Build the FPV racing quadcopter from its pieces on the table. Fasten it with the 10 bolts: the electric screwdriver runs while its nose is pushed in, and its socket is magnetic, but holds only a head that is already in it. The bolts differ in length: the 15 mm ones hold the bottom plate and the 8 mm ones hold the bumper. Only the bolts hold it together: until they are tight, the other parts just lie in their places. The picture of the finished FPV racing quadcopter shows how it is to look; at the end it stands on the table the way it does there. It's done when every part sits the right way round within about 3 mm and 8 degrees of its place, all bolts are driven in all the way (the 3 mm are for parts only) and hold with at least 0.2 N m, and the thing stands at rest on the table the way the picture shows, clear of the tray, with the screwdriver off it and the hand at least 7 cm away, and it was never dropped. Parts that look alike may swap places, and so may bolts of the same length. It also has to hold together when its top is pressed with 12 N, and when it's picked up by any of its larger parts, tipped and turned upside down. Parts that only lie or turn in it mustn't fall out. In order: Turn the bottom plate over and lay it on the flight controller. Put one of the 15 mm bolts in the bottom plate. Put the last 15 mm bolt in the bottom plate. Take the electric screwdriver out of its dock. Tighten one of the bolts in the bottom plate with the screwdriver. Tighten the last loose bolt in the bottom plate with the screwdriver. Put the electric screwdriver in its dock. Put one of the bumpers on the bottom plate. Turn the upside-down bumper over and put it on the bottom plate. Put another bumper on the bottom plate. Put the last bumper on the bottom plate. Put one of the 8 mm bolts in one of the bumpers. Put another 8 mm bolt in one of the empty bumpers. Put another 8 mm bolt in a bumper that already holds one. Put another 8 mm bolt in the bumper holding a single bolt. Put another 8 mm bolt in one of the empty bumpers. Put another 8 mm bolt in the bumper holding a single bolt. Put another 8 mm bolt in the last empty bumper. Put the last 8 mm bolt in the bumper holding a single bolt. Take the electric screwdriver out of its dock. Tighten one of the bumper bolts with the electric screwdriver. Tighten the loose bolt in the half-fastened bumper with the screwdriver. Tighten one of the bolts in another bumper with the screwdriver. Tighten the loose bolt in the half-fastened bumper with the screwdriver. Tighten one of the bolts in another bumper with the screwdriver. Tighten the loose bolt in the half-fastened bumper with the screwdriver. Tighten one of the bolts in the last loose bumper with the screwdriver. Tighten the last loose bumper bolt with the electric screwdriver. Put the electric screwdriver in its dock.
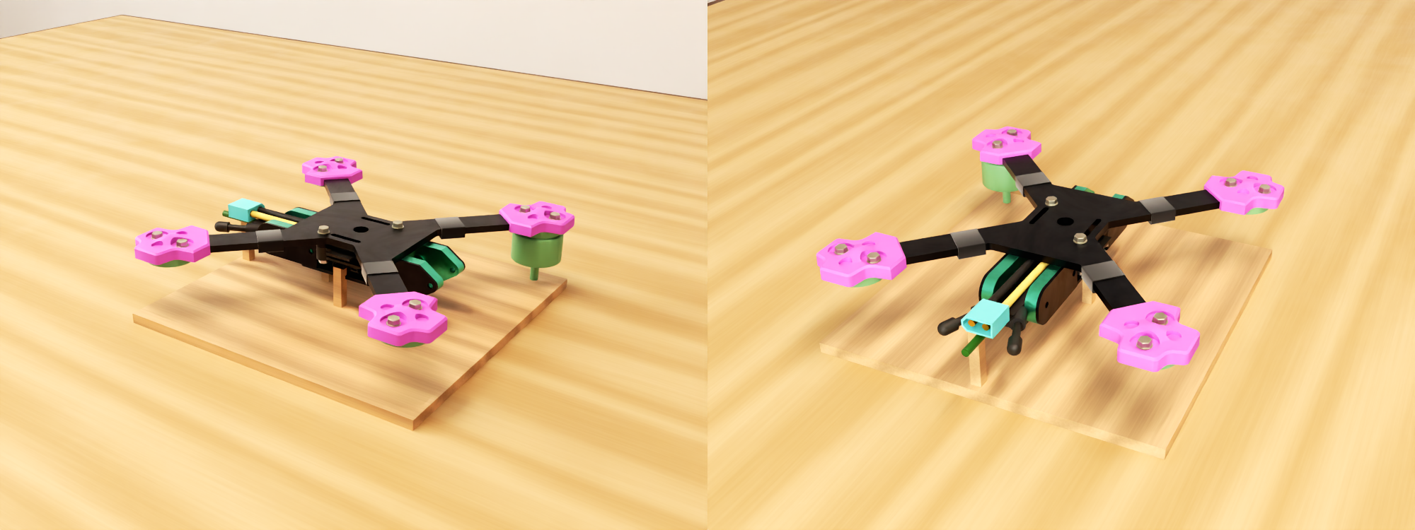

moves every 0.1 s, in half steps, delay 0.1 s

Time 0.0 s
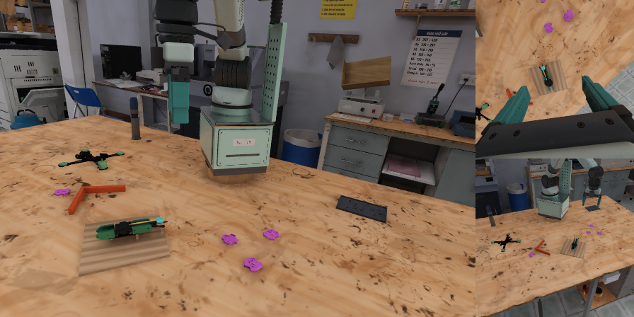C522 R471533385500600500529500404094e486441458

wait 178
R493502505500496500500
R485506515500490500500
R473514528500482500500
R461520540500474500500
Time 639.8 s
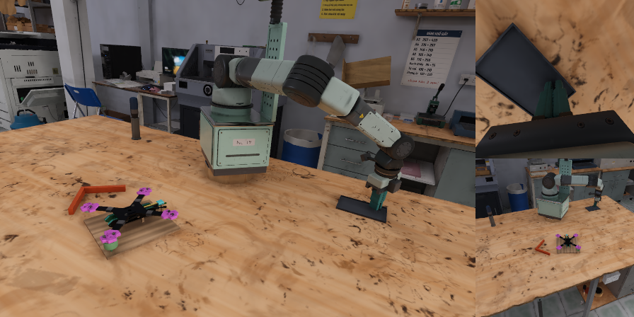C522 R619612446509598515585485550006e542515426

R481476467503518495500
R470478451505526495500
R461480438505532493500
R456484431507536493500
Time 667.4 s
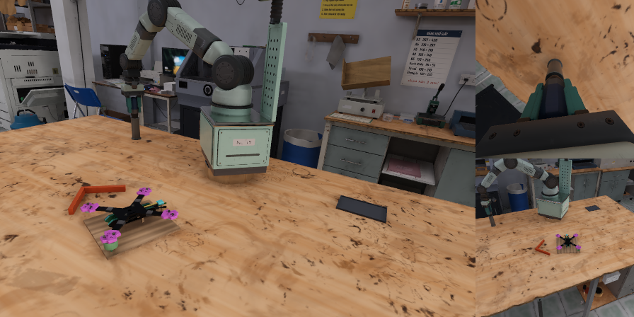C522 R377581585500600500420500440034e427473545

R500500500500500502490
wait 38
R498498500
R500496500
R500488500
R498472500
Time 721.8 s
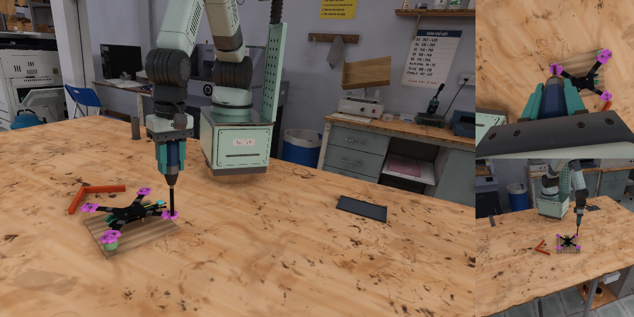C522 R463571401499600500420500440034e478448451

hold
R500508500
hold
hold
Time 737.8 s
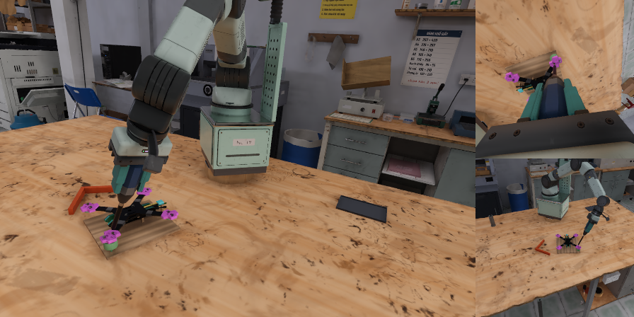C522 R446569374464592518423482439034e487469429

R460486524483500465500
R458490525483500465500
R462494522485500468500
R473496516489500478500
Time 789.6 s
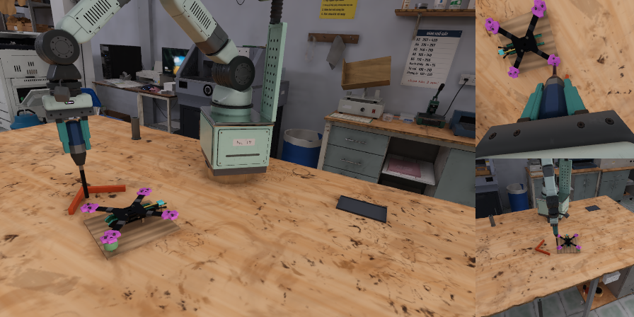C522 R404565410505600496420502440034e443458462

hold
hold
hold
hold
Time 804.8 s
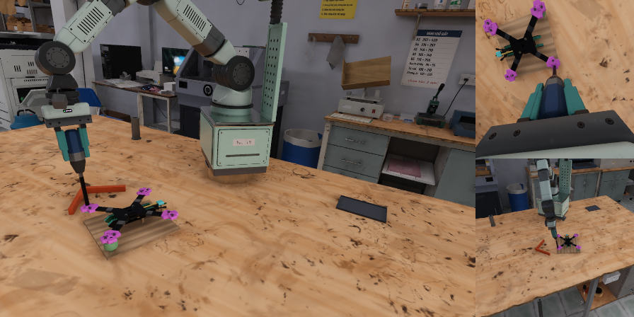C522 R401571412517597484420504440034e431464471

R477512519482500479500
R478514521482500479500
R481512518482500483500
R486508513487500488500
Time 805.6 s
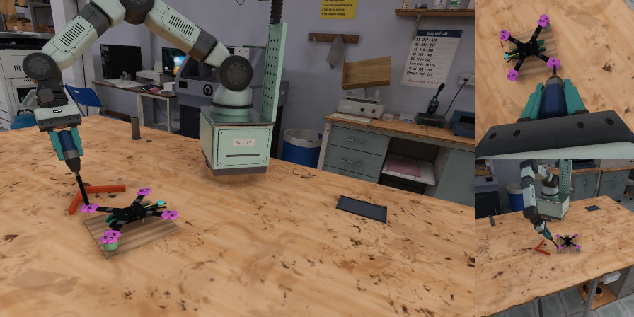C522 R395574418535588467421509439034e420473483

R499482515502502500500
R496480540502504502500
R495480568505506503500e511468543
R493480589507506503500
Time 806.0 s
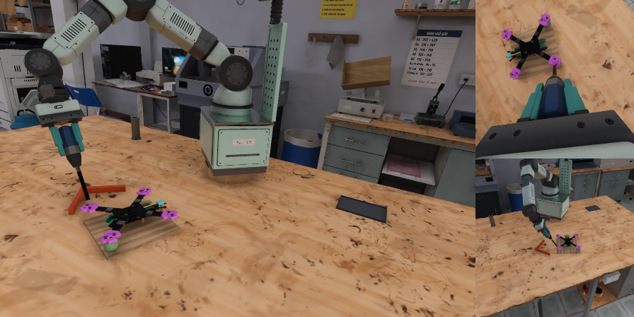C522 R394571421534588468421509440034e421470485

R492482602507508505500
R490486602507508505500
R490486602507510505500
R490488602509510504500
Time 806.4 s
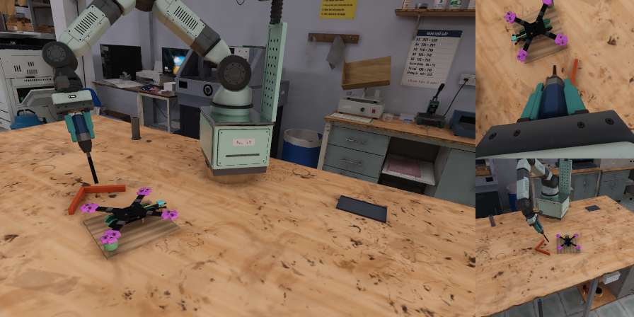C522 R392568443529591471417509445034e426460498

R490486604509508504500
R492486602507508503500
R490484604507508505500
R490484604509508504500e523478542
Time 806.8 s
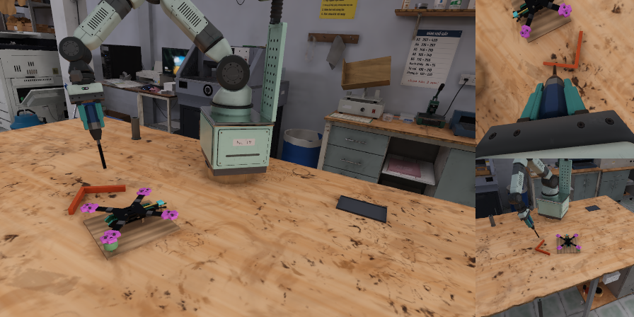C522 R391565462525593473413509451034e430455505

R488482602509508504500
R488484602507510505500
R489486598507510505500
R491488600507508505500
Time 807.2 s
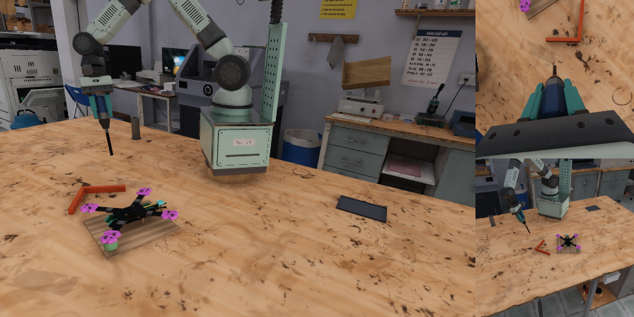C522 R388562486519596477410508458034e436450515

R491486600509508504500
R490486602509510504500
R488486602507510505500
R488488604507508505500
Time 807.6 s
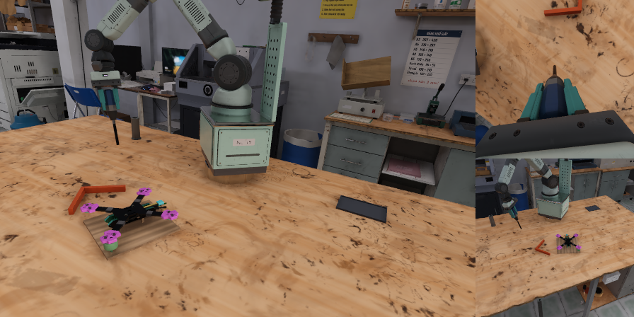C522 R386560506515597482407508464034e439449520

R488488602507508505500e511500535
R488486600509508504500
R488484602509510504500
R490486602507508505500
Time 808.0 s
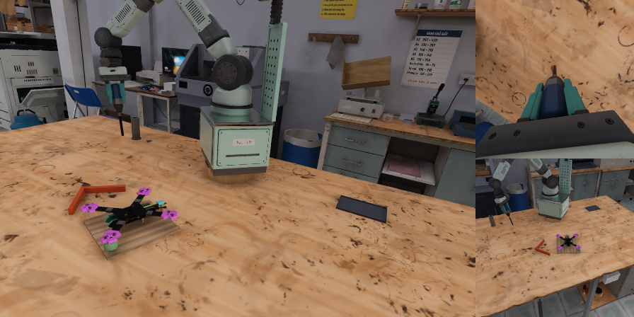C522 R383557527511598486405506470034e441449527

R492488602507510505500
R491490600507510505500
R491488596509508504500
R490488600509508504500e503512536
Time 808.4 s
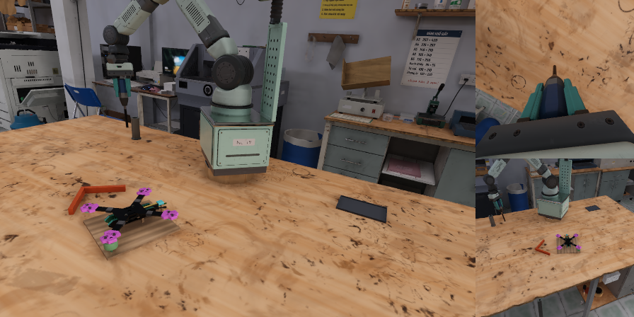C522 R382555548507599491403504477034e441451533

R490488602509508506500
R490490600507510507500
R488492600507510505500
R488490600507508505500
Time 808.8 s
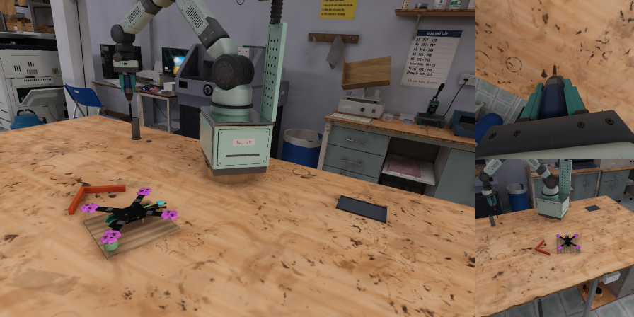C522 R379553569503600496401502484034e441455541

R491492586507506505500
R494492562507506505500
R497494533
hold
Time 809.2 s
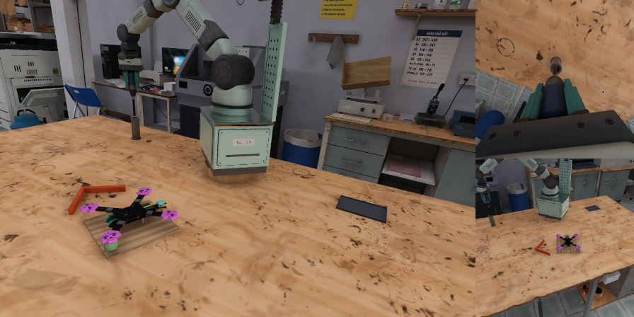C522 R378552583500600500401500488034e440458545

hold
hold
R500498500
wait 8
R498502500
R498506500
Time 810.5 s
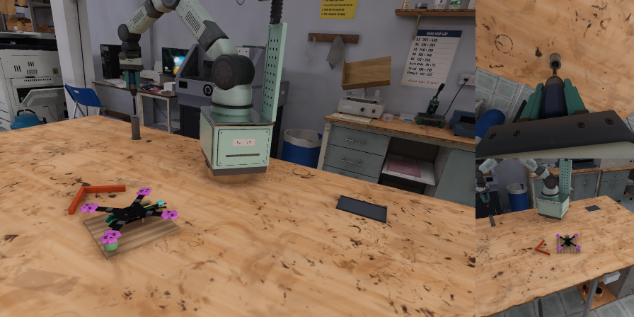C522 R377552585500600501401500488034e440459545

R500520500
R500536500
R500554498
R500568498
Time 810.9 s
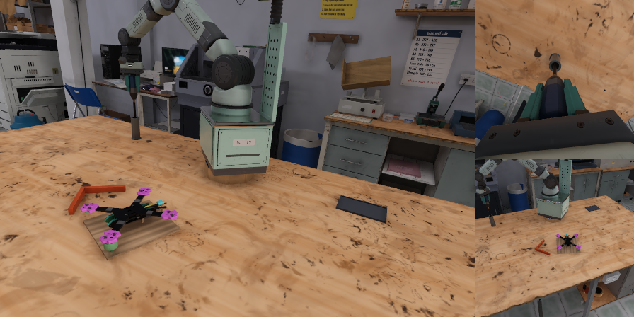C522 R377559585500600501401500488034e438461547

R500572500
R500572500
R498562500
R500554500
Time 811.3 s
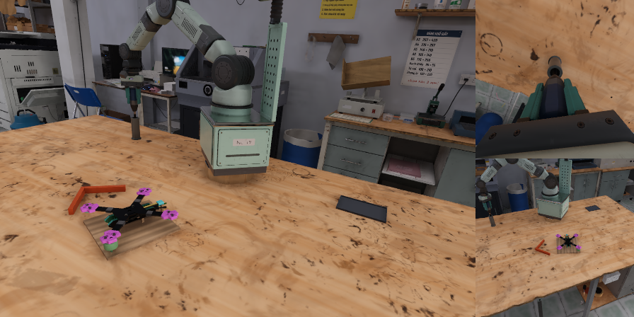C522 R377574585500600501401500488034e433468549

R500540500e493522514
R500526498
R500514498
R500506500
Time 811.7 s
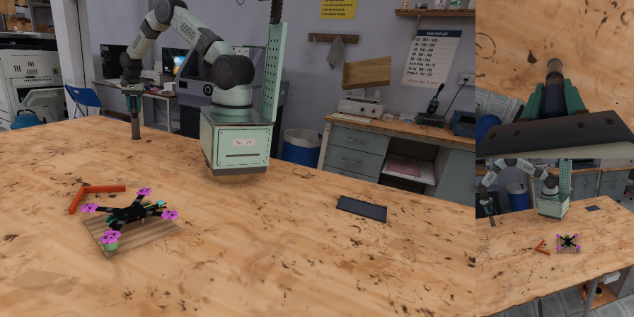C522 R377581585500600501401500488034e432472551

hold
hold
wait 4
R500502500500500500516
hold
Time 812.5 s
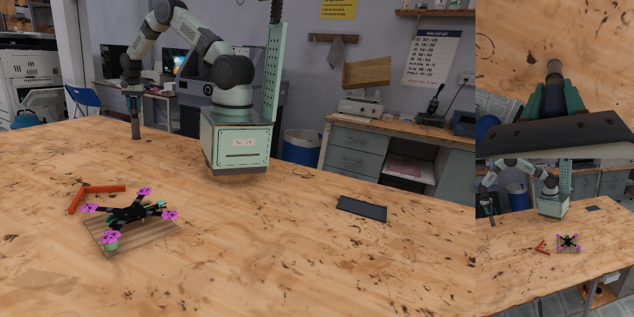C522 R377581585499600501401499488034e432472551

hold
R500500500
hold
hold
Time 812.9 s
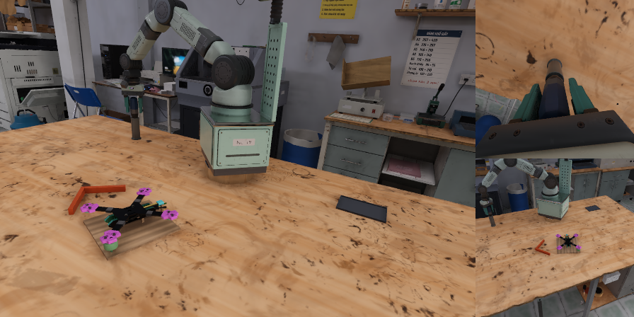C522 R377581585499600501401499488050e432472551

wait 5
R500496500
R500488500
R502474500
R502456500
R502436500
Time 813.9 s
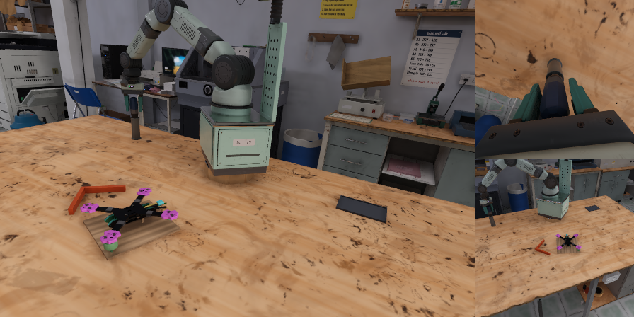C522 R377579585499600501401499488050e433471551

R500422502
R500416502
R500422502
R500436502
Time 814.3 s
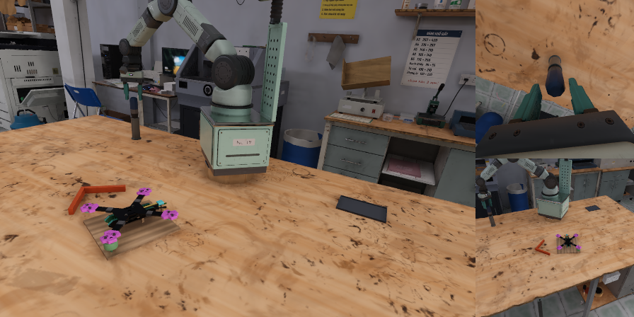C522 R377564585499600501401499488050e437463548

R500456500
R502474500
hold
R500498500
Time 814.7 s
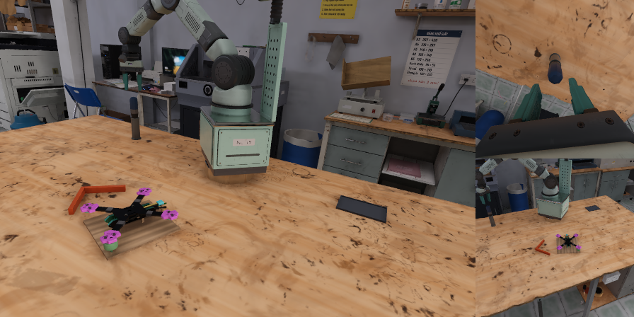C522 R377554585499600501401499488050e440459546

hold
hold
hold
hold
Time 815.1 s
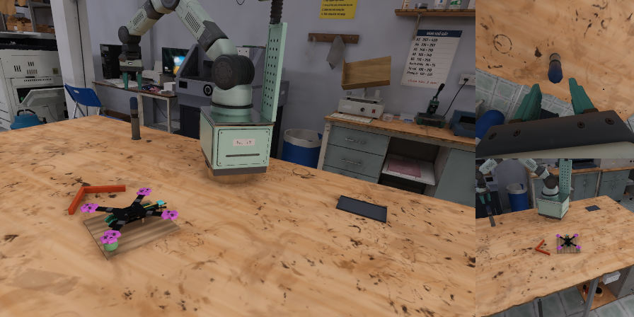C522 R377554585499600501401499488050e440459546

hold
hold
hold
hold
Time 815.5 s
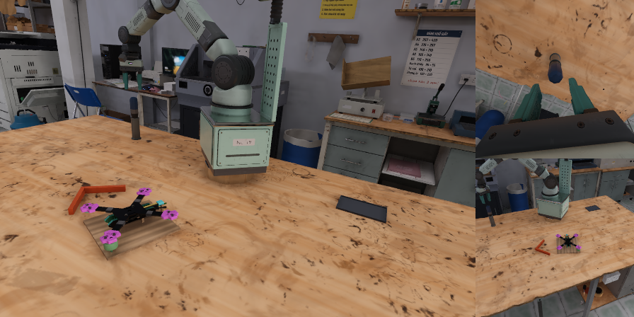C522 R377554585499600501401499488050e440459546

done
